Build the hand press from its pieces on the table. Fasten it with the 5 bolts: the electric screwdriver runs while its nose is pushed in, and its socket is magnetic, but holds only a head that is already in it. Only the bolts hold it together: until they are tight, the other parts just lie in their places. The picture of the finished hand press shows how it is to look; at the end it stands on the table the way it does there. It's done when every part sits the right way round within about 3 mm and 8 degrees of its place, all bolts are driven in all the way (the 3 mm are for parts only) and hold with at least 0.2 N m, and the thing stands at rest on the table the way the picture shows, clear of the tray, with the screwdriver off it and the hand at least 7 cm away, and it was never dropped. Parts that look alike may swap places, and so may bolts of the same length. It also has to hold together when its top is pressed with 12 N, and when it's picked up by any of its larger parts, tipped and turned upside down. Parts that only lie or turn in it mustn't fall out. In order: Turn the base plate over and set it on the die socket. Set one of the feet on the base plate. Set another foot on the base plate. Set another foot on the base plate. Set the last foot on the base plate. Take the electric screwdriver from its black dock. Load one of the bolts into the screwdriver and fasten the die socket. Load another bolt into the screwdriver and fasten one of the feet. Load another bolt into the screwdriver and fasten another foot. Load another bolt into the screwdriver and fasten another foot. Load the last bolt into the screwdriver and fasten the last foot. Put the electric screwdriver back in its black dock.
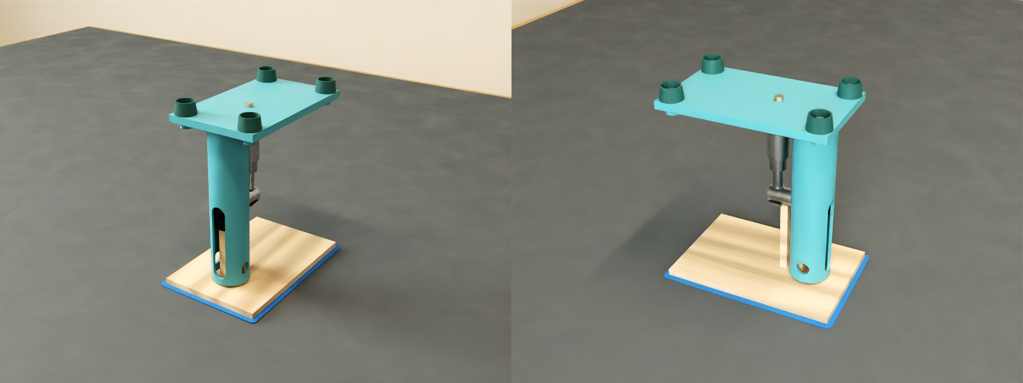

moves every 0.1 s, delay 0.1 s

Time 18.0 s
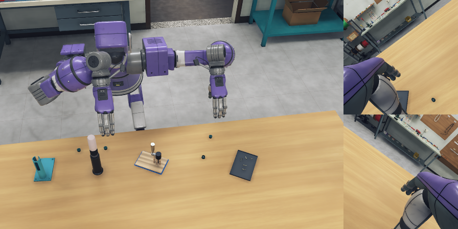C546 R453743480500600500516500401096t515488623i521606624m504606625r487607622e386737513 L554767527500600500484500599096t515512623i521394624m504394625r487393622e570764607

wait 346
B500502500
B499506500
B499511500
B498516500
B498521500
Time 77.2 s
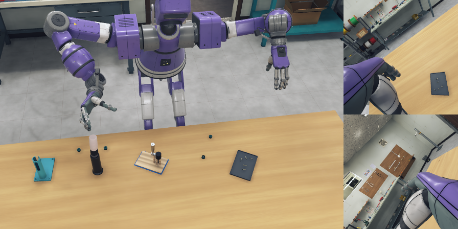C546 R443750492569499427427500431096t515488623i521606624m504606625r487607622e386713587 L615742545500600500483500599096t515512623i521394624m504394625r487393622e629730632

R547492508498476497500
R552490513497473498500e495521495
R552490519496471500500
R548493523496471504500e494529497
R541497525495473508500
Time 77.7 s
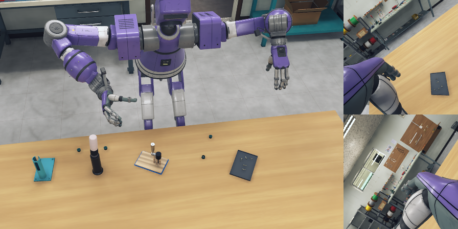C546 R469745499593493463463499407096t515488623i521606624m504606625r487607622e384723584 L615742545500600500483500599096t515512623i521394624m504394625r487393622e629730632

R528503521495478513500
R516508515495483517500e495537505
R501514505495491519500e495540509
R487517495496500521500e497539511
R473518485497508522500e498534514
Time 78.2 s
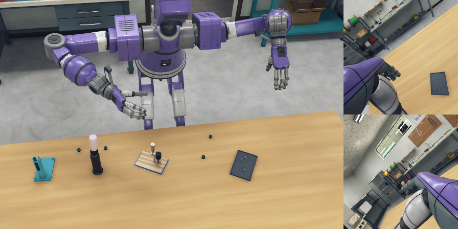C546 R482749509599516497499487401096t515488623i521606624m504606625r487607622e381741586 L615742545500600500483500599096t515512623i521394624m504394625r487393622e628730632

R461520479499514520500e499529515
R451519475500520518500
R447509477500522515500e501521515
R447508480501522512500
R452507485501519510500e501512512
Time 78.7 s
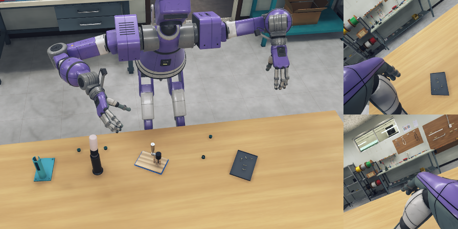C546 R459759498583548472478482404096t515488623i521606624m504606625r488607622e381757594 L615742545500600500483500599096t515512623i521394624m504394625r487393622e629730632

R460504489501516507500
R474502494500511504500
R489500498500505502500
R497500500
hold
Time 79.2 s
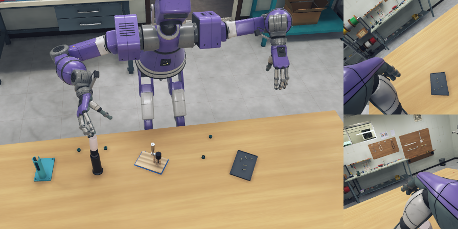C546 R441762492568557453457480412096t515488623i521606624m504606625r488607622e382762598 L615742545500600500483500599096t515512623i521394624m504394625r487393622e629730632

hold
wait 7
R498501499499500499500
R492503498499501498500
R483508498499502496500
R473513497497504493500e504516516
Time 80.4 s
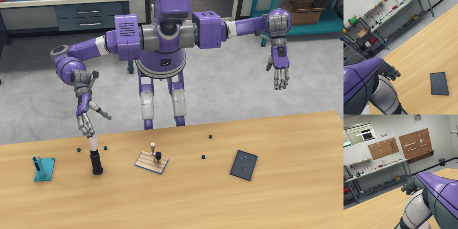C546 R439762492568556453456480412096t515488623i521606624m504606625r488607622e382764599 L615742545500600500483500599096t515512623i521394624m504394625r487393622e629730632

R466517495496505491500
R461519494496505490500
R459519494496506489500
R457519494496506489500
R458519493496506489500
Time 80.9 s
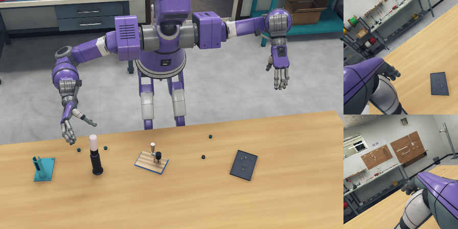C546 R421770489572540444446483418096t515488623i521606624m504606625r488607622e384771608 L615742545500600500483500599096t515512623i521394624m504394625r487393622e628730632

R458519492496506489500
R456519492496507489500
R455518492496507489500
R458518492496506489500
R459520492496506489500
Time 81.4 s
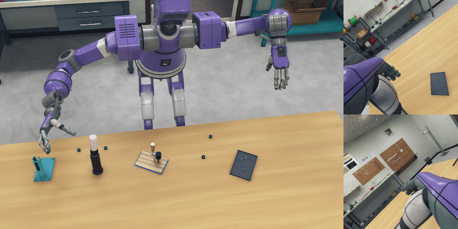C546 R397779484571520433434489426096t515488623i521606624m504606625r488607622e388780608 L615742545500600500483500599096t515512623i521394624m504394625r487393622e628730632

R459521492496506489500
R462518493497506490500
R469515494497505492500
R478511496498504494500
R488507498499502496500
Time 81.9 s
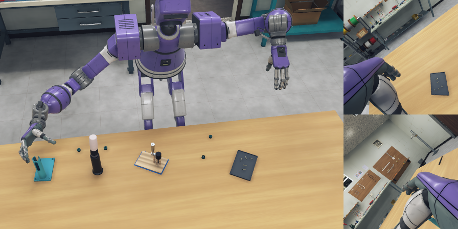C546 R377788480567502426426498433096t515488623i521606624m504606625r488607622e400795596 L615742545500600500483500599096t515512623i521394624m504394625r487393622e628730632

hold
hold
hold
hold
hold
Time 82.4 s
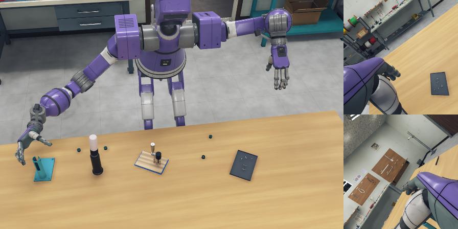C546 R374790480566499425425500434096t515488623i521606624m504606625r488607622e401796594 L615742545500600500483500599096t515512623i521394624m504394625r487393622e628730632

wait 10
R500504500
R500509500
R500519500
R500530500499500500500
R502535499
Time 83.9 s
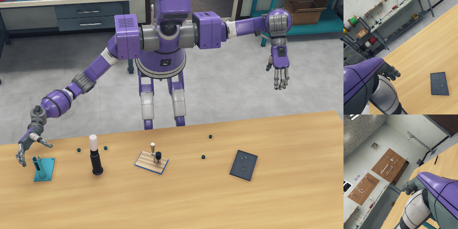C546 R374794480566500425425500434096t515488623i521606624m504606625r488607622e403797593 L615742545500600500483500599096t515512623i521394624m504394625r487393622e628730632

R504534497
R507525494
R509516491
R510508489
R510504489
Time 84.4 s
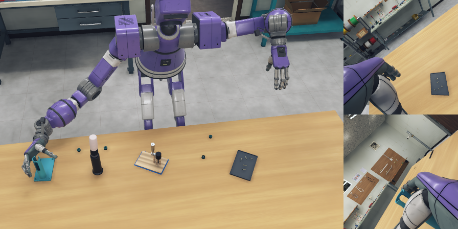C546 R377809477566498425425499434096t515488623i521606624m504606625r488607622e410801586 L615742545500600500483500599096t515512623i521394624m504394625r487393622e628730632

R508502491
R506501494
R503500497
R501500499
hold
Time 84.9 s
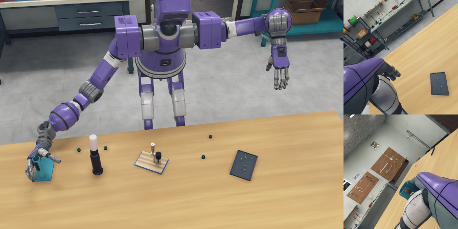C546 R380810473566499425425499434096t515488623i521606624m504606625r488607622e412802583 L615742545500600500483500599096t515512623i521394624m504394625r487393622e628730632

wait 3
Rt500501500i500496501
Rt505515504i500471502m500487501r500494501
Rt513540502i500441483m501451486r500465498
Rt515560489i499441453m501438461r502435473
Rt511559478i499470441m501454441r503442446
Rt506533481i500496459r503470446
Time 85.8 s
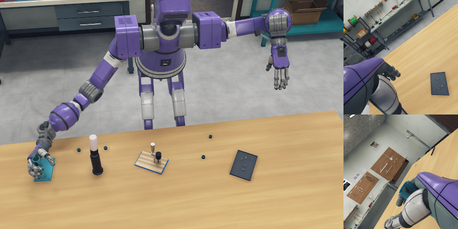C546 R380810473566499425425499434010t527527625i521545606m505557610r488566617e412802583 L615742545500600500483500599096t515512623i521394624m504394625r487393622e628730632

Rt504515488i500503481m500497481r501495468
Rt501505495i500502493m500501493r500500488
Rt501506495i500503493m500502493r500501492
Rt501503497i500504492m500502493r500502492
Rt501503498m500503492r500502491
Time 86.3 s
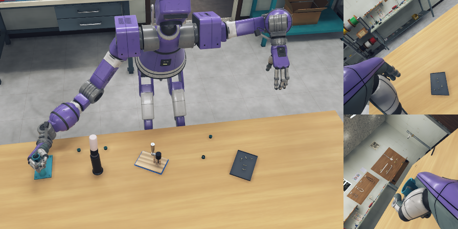C546 R380810473565498424424499435000t534560606i520538569m505537570r490535566e413802583 L615742545500600500483500599096t515512623i521394624m504394625r487393622e628730632

Rt500503498i500505492m500504492r500503490
Rt499505497i500506492m500504492
Ri501505495m500505495r499504493
Ri501506495
Rt500501499i501507496m501506495r499505494
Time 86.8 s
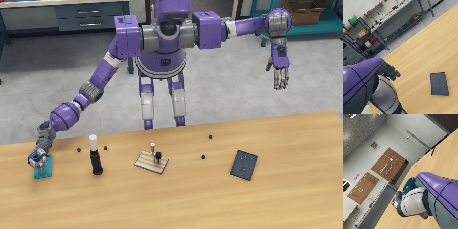C546 R380810473565498424424499435000t534564603i520539564m505538564r490536558e413802583 L615742545500600500483500599096t515512623i521394624m504394625r487393622e628730632

R500500499m501506496
Ri501508496m500507496r500505496
hold
Rm500507496
Rm500508496
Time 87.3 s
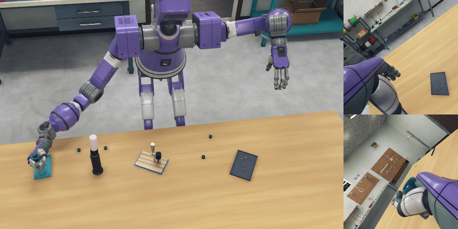C546 R380810473565498424424499435000t534565602i520541564m506539564r490537558e413802583 L615742545500600500483500599096t515512623i521394624m504394625r487393622e628730632

Ri501507495r499505496
hold
hold
Rm500508495
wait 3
Rm499508495
hold
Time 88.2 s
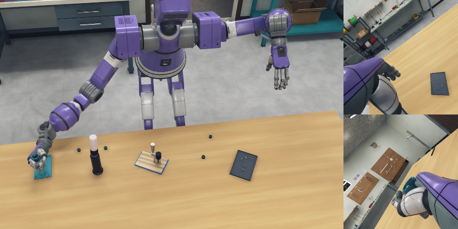C546 R380810473565498424424499435000t535565602i521541564m505540564r490538559e413802583 L615742545500600500483500599096t515512623i521394624m504394625r487393622e628730632

hold
Rm500508495
hold
Rr500505495
hold
hold
Rr499505495
hold
hold
hold
hold
hold
Ri501507494
Rm501508495
hold
hold
hold
hold
Rm499508494
hold
Ri500507495
hold
Rm500508495
hold
hold
hold
Ri501507495
hold
hold
hold
Ri501507494
hold
hold
hold
Ri502507495r500506495
hold
hold
hold
hold
Ri500507494
hold
hold
Rr499505495
hold
hold
hold
Ri501507495
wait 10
Ri500507494
hold
hold
hold
hold
hold
Ri501507495
hold
hold
hold
hold
hold
hold
hold
Ri501507494
hold
hold
Rm500508496
hold
Rm500508495
L499501498499500501500
Ri501507495 L497503496498499503500
L494505493496499506500
L491506490495499508500
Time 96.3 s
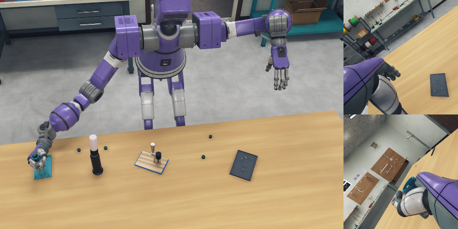C546 R380810473565498424424499435000t535565602i520541564m505540565r490538559e413802583 L614743544498600499483501598096t515512623i521394624m504394625r487393622e629731631

L487507486494500510500
Ri501507494 L482507482493500512500e502517492
Re497498501 L477505479492501514500e502521487
L470503475491502515500e501523481
L459500472490504517500e500523475
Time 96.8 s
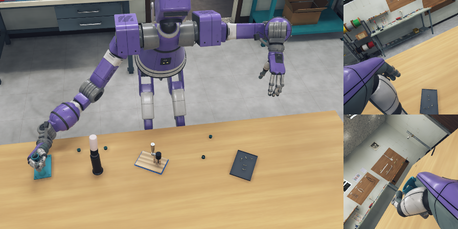C546 R380810473565498424424499435000t535565602i521541564m505540565r490538559e413800582 L606746535479597488481509598096t515512623i521394624m504394625r487393622e630740627

L451493470490505517500e499517471
L445493471491507517500e497514467
L440487475492509515500e496509465
L433483478493511514500e494502463
Rm500507494 L432482484494511512500e492497463
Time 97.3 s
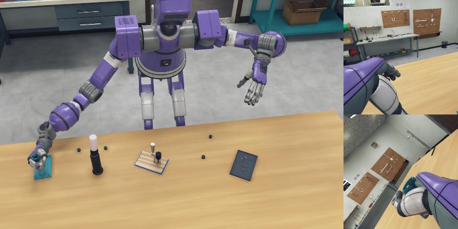C546 R381810473566498424424499434000t535565602i521541564m505540565r490538559e412802583 L578742520449583477489520597096t515512623i521394624m504394625r487393622e629750610

L431482491495512511500e491493464
L432483497496512509500e490489465
L435483501497512507500e489484468
L441486505497511505500e488481473
L448490508498510504500e489481477
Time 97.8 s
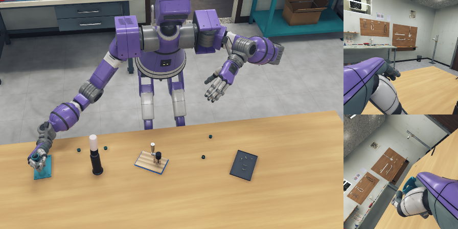C546 R380810473565498424424499435000t535565602i521541564m506539564r490538559e412802583 L541732516432571485506527596096t515512623i521394624m504394625r487393622e623745590

Re498500501 L456494509499508502500e489482481
L465495509500507501500e490485485
Re499496499 L474496507499505501500e493486490
L483501505500503500500
L492500505
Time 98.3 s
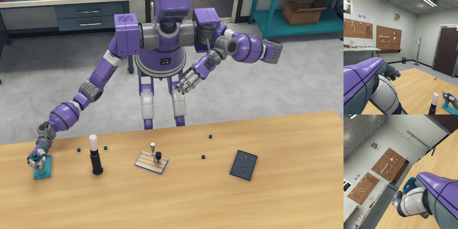C546 R380810473566498424424499435000t535565602i521541564m506539564r490538558e413800582 L518729521428569494519529594096t515512623i521394624m504394625r487393622e618735581

Ri501507495 L496497502500501500500
Rm500508495 Le501497502
Re499500501
hold
hold
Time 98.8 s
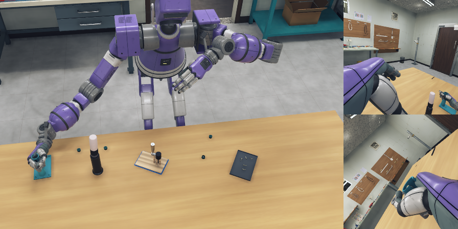C546 R380810473566498425425499434000t535565602i521541565m506540564r490538558e412801582 L516729522428569495521529593096t515512623i521394624m504394625r487393622e617734579

hold
hold
Ri500507494m499508495
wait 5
Rm501508494
Ri501507494
hold
hold
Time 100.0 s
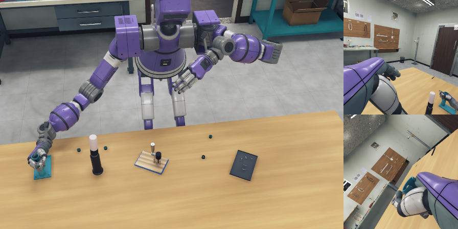C546 R380810473566498425424499434000t535565602i520541564m506540565r490538559e412802583 L516729522428569495521528594096t515512623i521394624m504394625r487393622e617734579

hold
Ri501507494
hold
hold
hold
hold
Rr500504495
Ri501507494
hold
Rm499507494
hold
hold
Rm500508495
hold
hold
hold
hold
hold
hold
hold
hold
hold
hold
Rm501508495
hold
hold
Rr499504496
hold
Rm499507494
hold
hold
Rr500504495
Rm500508495
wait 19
Rm501507494
hold
hold
hold
hold
R499496500m499508494 L499500499
R499490500 L497500499499500501500
R500479500500500503500m499508495 L493499499499501502500
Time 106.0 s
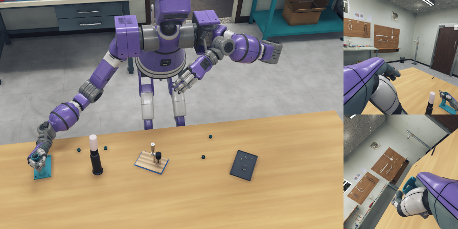C546 R380809473566498425425499434000t535565602i521541564m506539564r490538558e412802583 L515729522428569495521529593096t515512623i521394624m504394625r487393622e617734579

R501468501500499507500 L489498499499502502500
R501466502499498513500 L487498499499502503500e494498492
R501470501498497519500 L486498499499501503500
R503474501497497524500 L485498499499501503500
R506478502496497527500 L485498499499502503500
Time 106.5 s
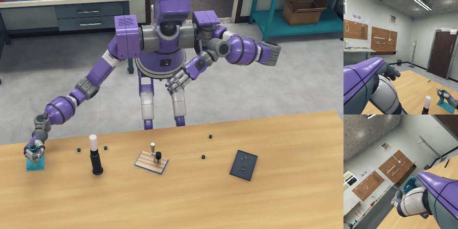C546 R381795473567509426428481433000t535565602i521541564m505540565r490538558e407800587 L509728521424565496522531592096t515512623i521394624m504394625r487393622e614734576

R510481505496496529500 L485499499499502503500
R513484507496496529500e494496508 L485499499499502504500
R515484507496496529500m501508494 L485499499499502504500
R515484507496496528500 L486499498499502503500
R516483507496495529500 L486499498499502503500
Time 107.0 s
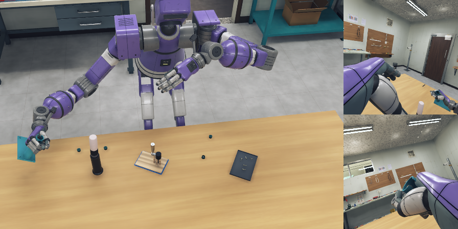C546 R387787476560535428452443433000t535565602i521541564m506540565r490538559e405798589 L500727520420561498524534591096t515512623i521394624m504394625r487393622e610736570

R517485508496495528500e493495509 L487499498499501503500
R518484508496495528500 L486499499499501503500
R517484509496494529500e491493509 L485500499499502503500
R516485509496494528500m499507494e490492507 L487502500499502503500
R516485508495494528500i500507494e490491507 L488504500499501503500
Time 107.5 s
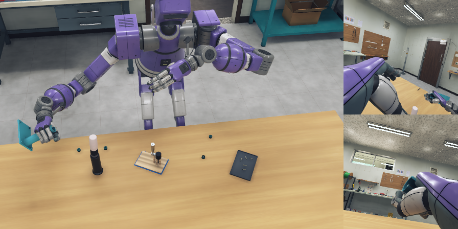C546 R396780480544554429493423437000t535565602i521541565m506540565r490537559e403797593 L492726519417556500525537589096t515512623i521394624m504394625r487393622e605737565

R517485507495493528500 L489506500499501503500
R518485508496492529500r499505495 L489508501499501502500
R518485508496492528500 L489508501
R517485509495492528500 L489507501
R516486509495492528500e488486503 L491506500
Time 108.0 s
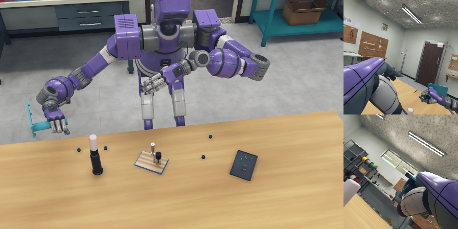C546 R404773484524564427539424447000t535565602i520541565m505540565r490537559e398792595 L486730519415553500525539589096t515512623i521394624m504394625r487393622e601742561

R517485508496491528500 L494504500
R518485508496490527500
R518486509496489526500
R517487509495489527500
R517489509496489526500
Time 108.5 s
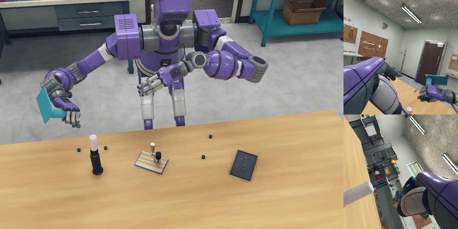C546 R413766488506563423578449464000t535565602i520541565m505540565r490537558e392785595 L483731519415553500525539589096t515512623i521394624m504394625r487393622e598743559

R519493509496487525500i501506493 L500500500
R520496510496487525500e491484499
R521498510496486524500
R521498510496485524500
R520498510496485523500
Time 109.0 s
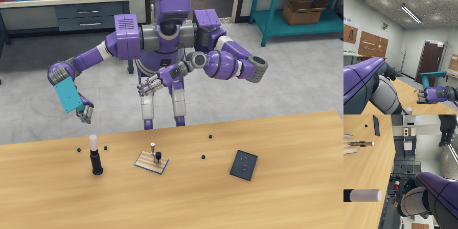C546 R423764493498556417599488489000t535565602i520541564m505540565r490537558e388777594 L483731519415553500525539589096t515512623i521394624m504394625r487393622e598743559

R519499510496484523500r499506496
R519499510497483522500
R519499510497483521500e492477495
R520500510497482520500
R520501509498481520500
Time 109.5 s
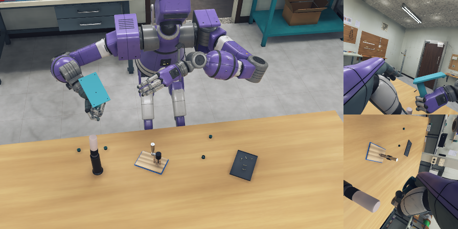C546 R434764498502548412594530518000t535565602i520541564m505540564r490538559e384767592 L483731519415553500525539589096t515512623i521394624m504394625r487393622e598743559

R519501507498481519500
R520501505498480519500
R521502504498479517500
R520503503499479517500r500505496
R518504503500481514500e505443492
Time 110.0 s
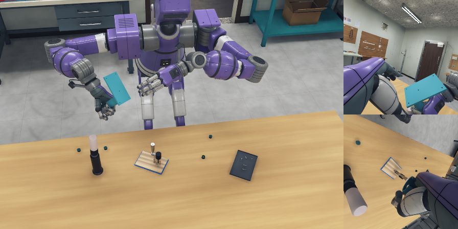C546 R446765501518547413564561546000t535565602i520541564m505540564r490538559e381745587 L483731519415553500525539589096t515512623i521394624m504394625r487393622e598743559

R517503503500483511500i501507494e509458489 Le501499501
R515502503501488508500
R511499501501494504500r500504495
R507502502502497501500
R502499501501499499500
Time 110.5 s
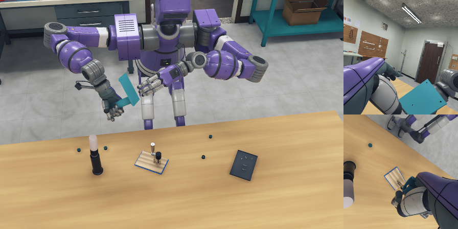C546 R454767502527550418540572557000t535565602i521541564m505540564r490538559e385722582 L483731519415553500525539589096t515512623i521394624m504394625r487393622e598743559

hold
R499499501502500498500
hold
R500499501501500498500
R500499501501500498500i501507495
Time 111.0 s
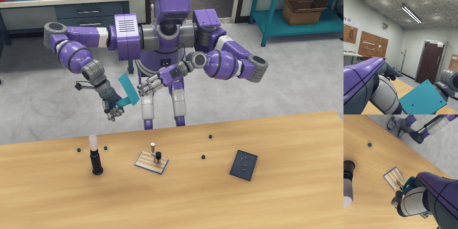C546 R454768502528550418541571557000t535565602i521541564m505540564r490538559e385722581 L483731519415553500525539589096t515512623i521394624m504394625r487393622e598743559

hold
hold
hold
hold
hold
Rm501508495
Ri500507494
hold
hold
hold
Rm499507494r499503495
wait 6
Ri501507495r500503495
hold
hold
Rr500504495
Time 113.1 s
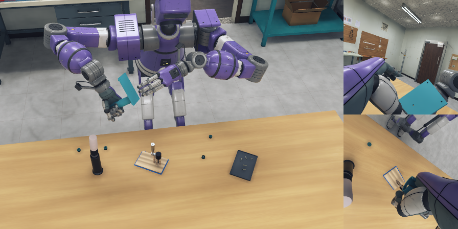C546 R454768502529549418541571557000t535565602i520541564m505540564r490538558e385723582 L483731519415553500525539589096t515512623i521394624m504394625r487393622e598743559

hold
Rm500508495
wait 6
Ri501507494
Rr500503495
L499501501
L496502501
Rm500507494 L492505500501500501500
L486509500501499501500
L481512501502499500500
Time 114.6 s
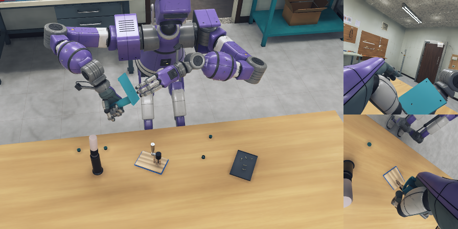C546 R454768502529549418541571557000t535565602i521541564m505540565r490538558e385723582 L481733519415553500524538589096t515512623i521394624m504394625r487393622e597744558

L479512501502499500500
L480511500
L482511500500499500500e484508492
L484510501
L486509501
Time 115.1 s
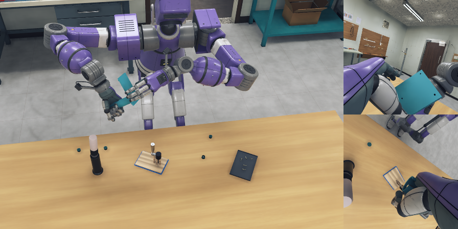C546 R454768502529549418541571557000t535565602i521541564m505540564r490538558e385722582 L470739519415553500523537590096t515512623i521394624m504394625r487393622e588749553

Rr500504496 L488507500
L492505500
L495503500
hold
hold
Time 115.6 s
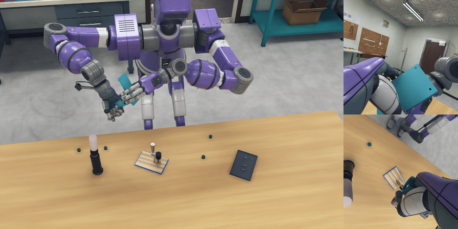C546 R454768502529549418541571557000t535565602i521541564m505540564r490538559e385722582 L466742519415553500523537590096t515512623i521394624m504394625r487393622e583752551

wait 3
Lt500499500i500501500m500502500r500502500
Rm500508495 Lt500496501i500505501m500505500r500505500
Lt500495501i500506501m500505500r500505500
Lt500492501i500507501m500505500r500505500
Li500506500m500505500r500505500
Ri501507495 Lt500495500i500505500m500505500r500505500
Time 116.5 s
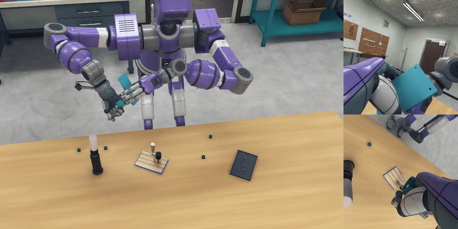C546 R454768502529549418541571557000t535565602i521541564m506540565r490538559e385723582 L466742519415553500523537590089t515504624i521403626m504400625r488400622e583752551

Rr499503495 Lt500496500i500504500m500505500r500505500
Lt500495500i500505500m500505500r500505500
Lt500495500m500505500r500505500
Lt500495500i500504500m500505500r500505500
Lt500495500i500505500m500505500r500505500
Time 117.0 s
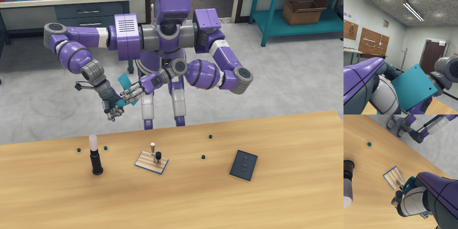C546 R454768502529549418541571557000t535565602i521541564m506540565r490538559e385723582 L466742519415553500523537590073t515497624i521410625m504408625r488408622e583752551

Rm500507494 Lt500495500i500505500m500505500r500505500
Lt500496500i500505500m500505500r500505500
Ri500507494 Lt499500500i500505500m500505500r500505500
Lt500501500i500499500m500505500r500505500
Lm500505500r500505500
